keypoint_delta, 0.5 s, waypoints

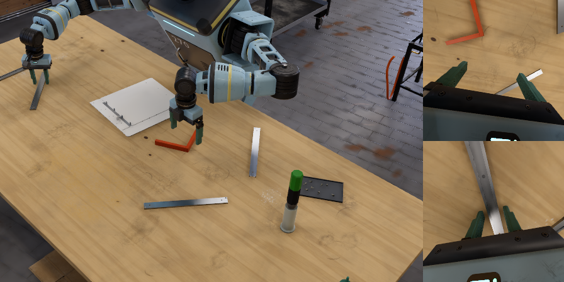R -690 1261 1895, 0 100 0, -100 0 -6, 42. L -52 1124 1396, 0 100 0, 73 0 -69, 110. Base. Camera 2036, 2 64 77, 100 -3 0

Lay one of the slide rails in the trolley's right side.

R500501500462500498539499502 L500500500500500500500500500
